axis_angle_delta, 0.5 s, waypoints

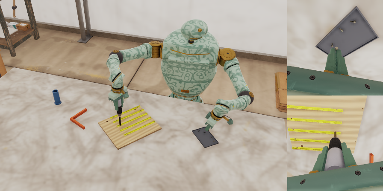R 625 -357 169, 0 0 -100, 89 -46 0, 30. L 577 169 57, -12 -26 -96, 91 -40 0, 2. Base. Camera 1832 58 1240, -77 -17 -61, -22 98 0

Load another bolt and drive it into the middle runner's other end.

right position: 0.0 -0.1 -0.4; gripper: 2.1
left position: -0.3 -7.8 1.3; rotation: 0.03 0.38 0.93 44.0; gripper: 0.0
base: 0.0 0.0 0.0
